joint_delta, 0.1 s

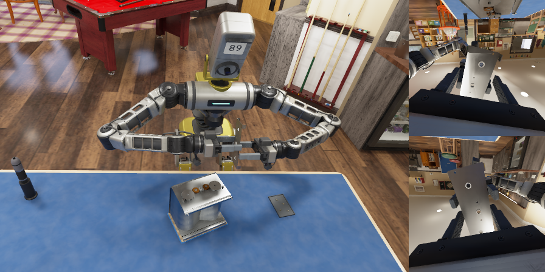R joints 64 52 -59 121 -38 31 -72, 373 0 1125, 0 100 0, -96 0 -27, 59. L joints 77 58 -79 119 -12 29 -99, 381 16 1096, 0 -100 0, 97 0 26, 76. Torso joints 368. Base. Camera 1084 -290 1759, -75 18 -63, 15 98 11

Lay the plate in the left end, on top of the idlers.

R496503505497506512495490 L498519506495499529496500 B500500500
